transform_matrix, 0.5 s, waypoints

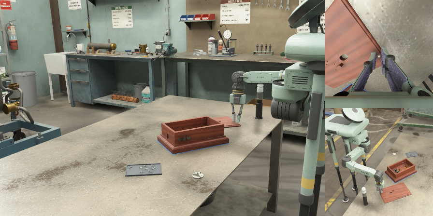R 585 -361 791, -1 11 -99, -98 -20 -2, 12. Base. Camera -55 1309 1359, 55 -79 -27, -82 -57 -3
matrix: 0.203 -0.979 -0.007 0.585 -0.973 -0.203 0.112 -0.361 -0.111 -0.016 -0.994 0.791; gripper: 0.012
base: 0.000 0.000 0.000

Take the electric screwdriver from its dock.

matrix: 0.195 -0.981 -0.006 0.585 -0.975 -0.194 0.112 -0.362 -0.111 -0.016 -0.994 0.802; gripper: 0.016
